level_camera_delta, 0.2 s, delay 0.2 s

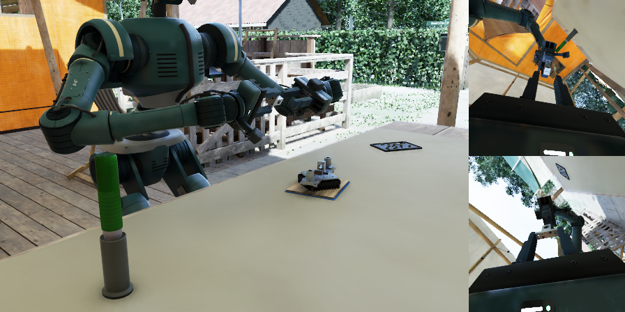R 88 147 1043, 67 0 74, -37 87 33, 41. L 142 150 1105, -67 0 -74, 64 50 -58, 30. Base. Camera 379, 0 26 96, 100 1 0

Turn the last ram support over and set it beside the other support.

R500500500500500500490 L488501486498499501500 B500500500
